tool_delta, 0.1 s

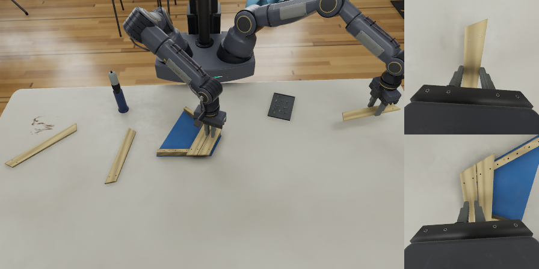R -2 942 775, 0 100 0, -92 0 40, 12. L 643 915 859, 0 100 0, 21 0 -98, 38. Base. Camera 1011, -3 77 63, 100 4 0

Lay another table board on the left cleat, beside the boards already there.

R500500500 L500501495500500500494 B500500500
